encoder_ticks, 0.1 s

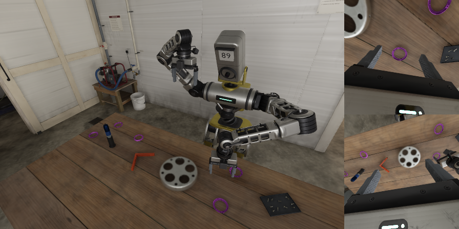R joints 155 35 -104 89 -36 115 -120, 299 -164 522, 0 0 -100, 0 100 0, 110. L joints 109 30 -116 98 105 -72 82, 449 118 152, 0 0 -100, -33 94 0, 92. Torso joints 373. Base. Camera 1012 260 854, -68 -50 -54, -55 83 -7
3815,2448,866,3061,1639,3355,679,110,3287,2386,729,3167,3240,1226,2980,92,373,0,0,2048

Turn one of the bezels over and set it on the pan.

3814,2448,866,3061,1639,3356,679,110,3220,2373,711,3102,3202,1265,2964,88,373,0,0,2048
